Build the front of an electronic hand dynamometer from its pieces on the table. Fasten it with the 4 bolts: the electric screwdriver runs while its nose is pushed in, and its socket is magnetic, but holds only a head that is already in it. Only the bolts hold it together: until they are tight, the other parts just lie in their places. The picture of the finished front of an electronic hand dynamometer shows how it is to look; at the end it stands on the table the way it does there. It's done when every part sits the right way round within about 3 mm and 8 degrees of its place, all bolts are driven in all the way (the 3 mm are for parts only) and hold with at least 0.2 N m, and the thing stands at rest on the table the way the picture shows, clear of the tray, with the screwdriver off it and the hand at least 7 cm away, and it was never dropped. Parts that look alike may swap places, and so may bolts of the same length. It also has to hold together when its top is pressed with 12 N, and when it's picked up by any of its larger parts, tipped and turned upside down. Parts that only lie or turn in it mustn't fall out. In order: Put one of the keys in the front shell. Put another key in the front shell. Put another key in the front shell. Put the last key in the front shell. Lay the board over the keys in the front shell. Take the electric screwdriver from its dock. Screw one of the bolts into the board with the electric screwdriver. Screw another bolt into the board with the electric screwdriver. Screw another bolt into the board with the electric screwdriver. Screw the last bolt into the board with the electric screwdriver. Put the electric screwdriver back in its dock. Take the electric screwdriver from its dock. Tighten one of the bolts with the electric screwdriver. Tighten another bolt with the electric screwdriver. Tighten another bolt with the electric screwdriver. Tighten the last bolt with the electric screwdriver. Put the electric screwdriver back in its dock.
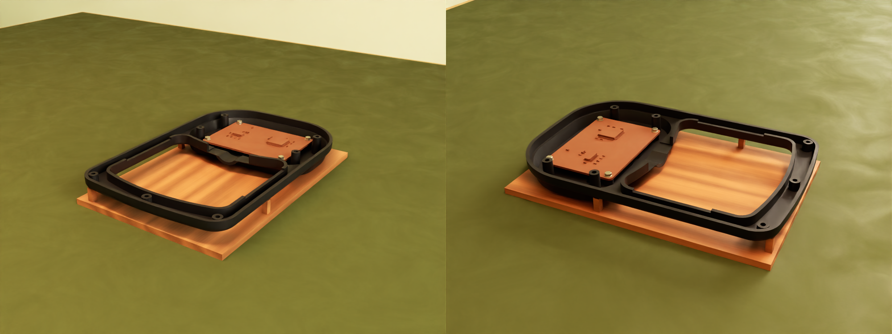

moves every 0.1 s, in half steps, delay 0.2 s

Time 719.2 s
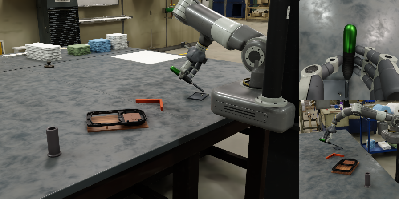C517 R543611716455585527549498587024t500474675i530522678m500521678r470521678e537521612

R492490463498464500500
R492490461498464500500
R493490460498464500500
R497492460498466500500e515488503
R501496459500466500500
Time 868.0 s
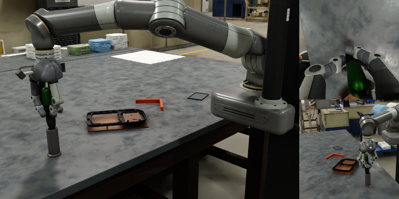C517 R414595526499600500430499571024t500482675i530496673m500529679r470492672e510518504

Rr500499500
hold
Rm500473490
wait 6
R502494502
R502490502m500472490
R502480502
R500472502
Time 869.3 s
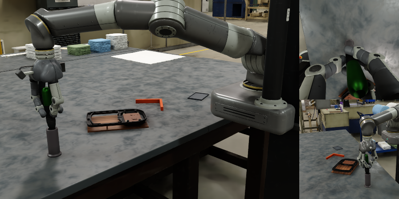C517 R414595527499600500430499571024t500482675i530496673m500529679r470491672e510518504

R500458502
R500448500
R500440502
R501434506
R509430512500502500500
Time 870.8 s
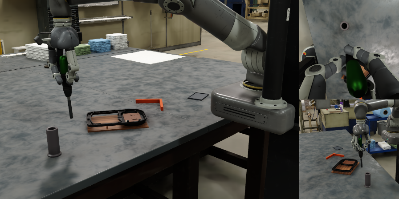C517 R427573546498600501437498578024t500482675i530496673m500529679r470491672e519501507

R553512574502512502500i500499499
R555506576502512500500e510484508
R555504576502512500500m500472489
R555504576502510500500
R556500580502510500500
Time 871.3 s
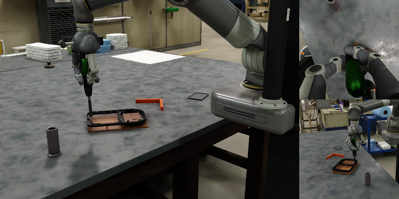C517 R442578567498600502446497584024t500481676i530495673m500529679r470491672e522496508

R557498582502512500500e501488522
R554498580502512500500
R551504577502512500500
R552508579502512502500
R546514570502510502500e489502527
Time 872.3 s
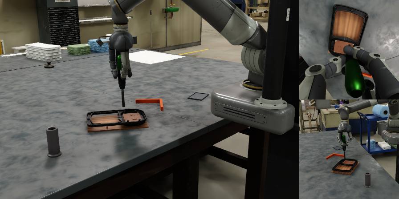C517 R469584607498600505464495593024t500481676i530495672m500528679r470491672e521492522

R505516505
R502512502
R500508500
R500506500
hold
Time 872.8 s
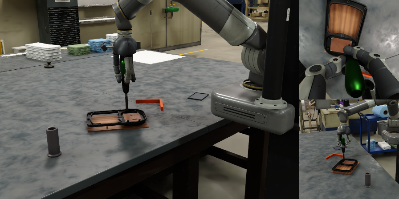C517 R472590611498600505466495594024t500481676i530495672m500528679r470491672e519494524

hold
hold
hold
Rm500472489
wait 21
R498500500
R496500501500500502500
R495500503
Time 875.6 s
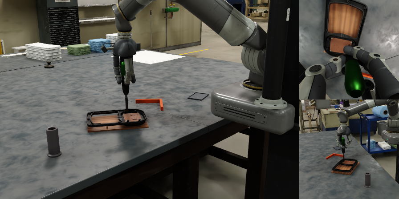C517 R472591611498600505466495594024t500481676i530495672m500528679r470491672e519494524

R493500506498500502500
R493502506498500502500
R495502503
R496502501500500502500
R498504500
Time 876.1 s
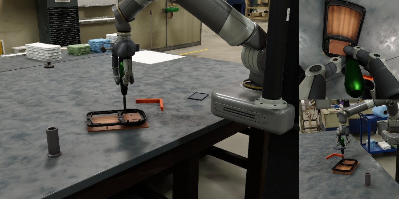C517 R470592612496600504466495594024t500481676i530495672m500528679r470491672e518495526

R500504500e495508497
R500506500
R500508500
R500510500
R500512500
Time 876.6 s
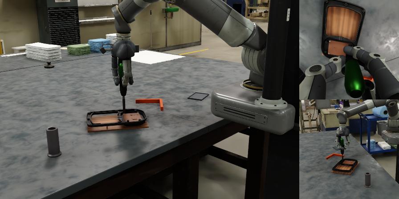C517 R469593612495600505466494594024t500481676i530495672m500528678r470491672e517496526

R500512500
R500512500t500516494
hold
R502510498
hold
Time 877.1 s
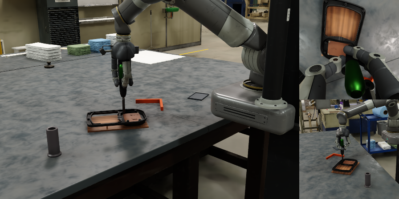C517 R469594612495600505466494594023t500481676i530495672m500528678r470491672e516496526

hold
hold
R502510500
R502512500
hold
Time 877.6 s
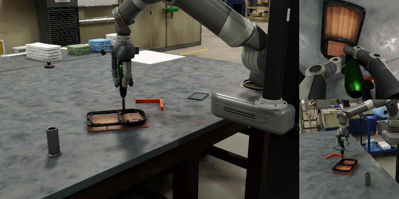C517 R469594612495600505466494594023t500481676i530495672m500528678r470491672e516496526

R500512500
R498512500
hold
hold
hold
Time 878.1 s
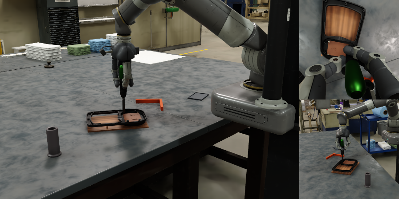C517 R469595612495600505466494594023t500481676i530495672m500528678r470491672e516497526

hold
hold
hold
R502510498
Ri500502501m500471489
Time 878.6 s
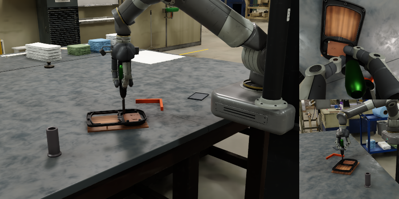C517 R469595612495600505466494594023t500482676i530495672m500528678r470491672e516497526

hold
hold
hold
hold
hold
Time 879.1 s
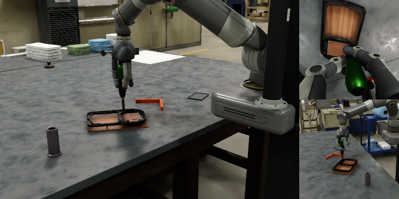C517 R469595612495600505466494594022t500483676i530494672m500528678r470491672e516497526

hold
hold
hold
hold
hold
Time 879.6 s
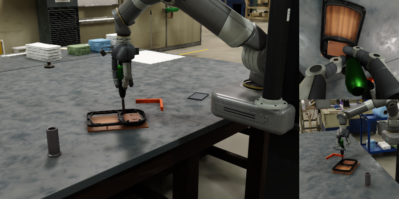C517 R469595612496600505466494594022t500483676i530494672m500528678r470491672e516497526

hold
hold
hold
hold
hold
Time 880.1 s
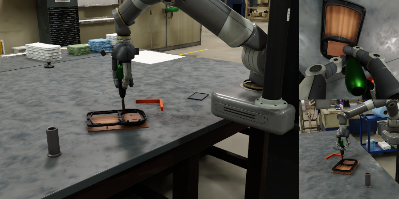C517 R469595612496600505466494594022t500483676i530494672m500528678r470491672e516497526

hold
Ri500502502
hold
hold
Ri500501501
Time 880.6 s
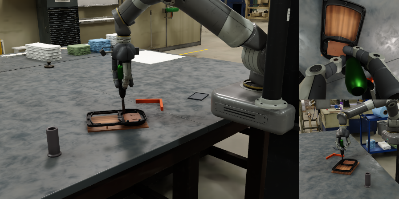C517 R469595612496600505466494594022t500483676i530494672m500528678r470491672e516497526

hold
hold
hold
hold
hold
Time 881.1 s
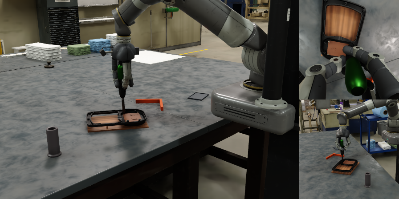C517 R469595612495600505466494594022t500482676i530494672m500528678r470491672e516497526

hold
hold
hold
hold
hold
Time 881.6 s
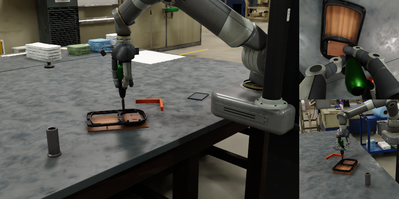C517 R469595612495600505466494594022t500482676i530494672m500528678r470491672e516497526

hold
hold
hold
hold
hold
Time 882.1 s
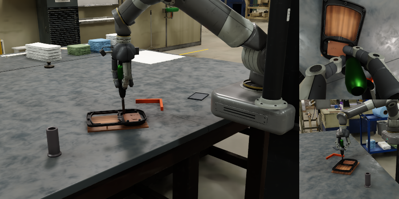C517 R469595612495600505466494594022t500482676i530494672m500528678r470491672e516497526

hold
hold
hold
hold
hold
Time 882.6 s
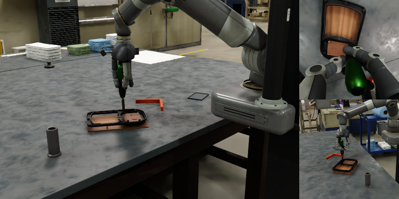C517 R469595612495600505466494594022t500482676i530494672m500528678r470491672e516497526

hold
hold
Ri500501500
hold
hold
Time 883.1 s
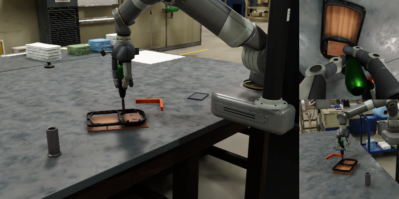C517 R469595612495600505466494594022t500482676i530494672m500528678r470491672e516497526

hold
hold
R500506500
R502504502498500502500
R509504502497500507500
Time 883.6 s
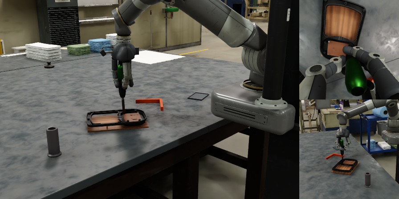C517 R469595612495600505466494594022t500482676i530493672m500528678r470491672e516497526

R515506505494500511500
R522504506493500516500
R528506508492500520500
R535508511491500524500
R538510514490500529500
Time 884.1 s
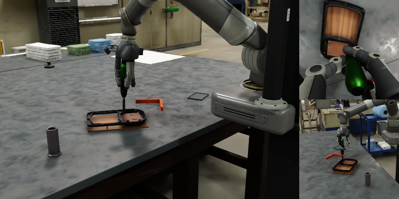C517 R473595613486599501467494594022t500482676i530494672m500528678r470491672e521490529

R538512514489500527500i500502502e531466549
R533512511491500524500
R526512509492500520500
R520508506493500516500i500501500
R513502503494500511500
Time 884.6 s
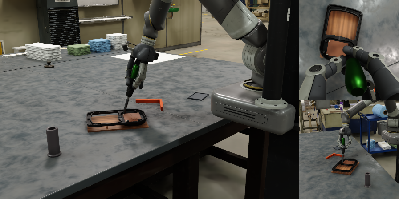C517 R481596616464593494468494595022t500482676i530494672m500527678r470491672e529482539

R506494499t500516494m500471489
R503486495500500500500i500501501
R504480489501500496500
R504478481504500491500
R506478470505500487500
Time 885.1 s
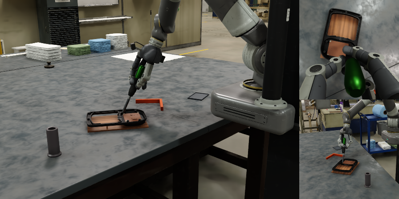C517 R484596617457590491468495595022t500482676i530493672m500527678r470491672e532479543

R505480458506500482500t500517493
R504482454507500478500e504502434
R505484448507500474500
R505490448507500476500
R507496456507498478500
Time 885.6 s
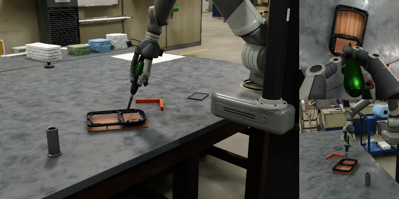C517 R486591608470595496468494594022t500482676i530493672m500527678r470491672e536477530

R505500464506498482500
R502502473503500487500
R502502483502500491500
R503504493501500496500
R502504498500500498500
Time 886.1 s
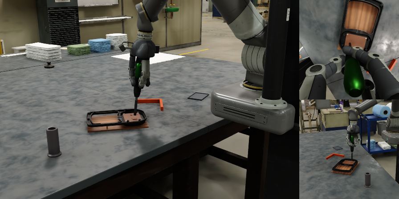C517 R487590596488599501466495594022t500482676i530493672m500527678r470491672e535480515

hold
hold
hold
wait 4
Ri500502501
hold
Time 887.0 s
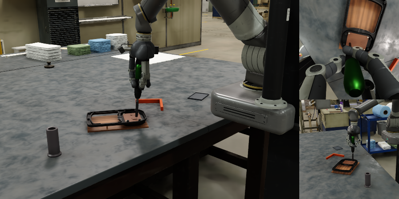C517 R488591595490600502466495594022t500482676i530493672m500527678r470491672e535481514

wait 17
R502498498
R502498498500500498500
R503498497
R505500497501500496500
R507500494501500496500
R507498494501500496500
R507500496501500496500
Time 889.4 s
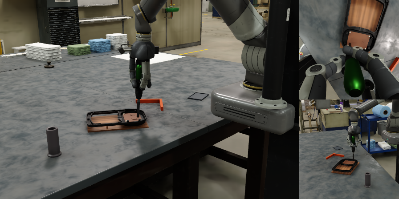C517 R489591595493600502466496594022t500482676i530493672m500527678r470491672e534481513

R505500497499500496500
R505502495499500496500e492508493
R503504497
R503504497
R502504500
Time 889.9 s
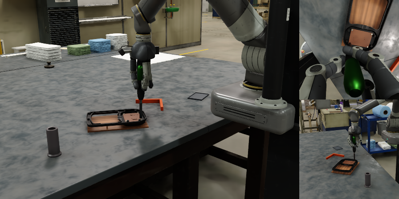C517 R490592593497600502466497594022t500482676i530493672m500527678r470491672e533483512

R500504500
R500504500
R500504500
R502504500
R502508500
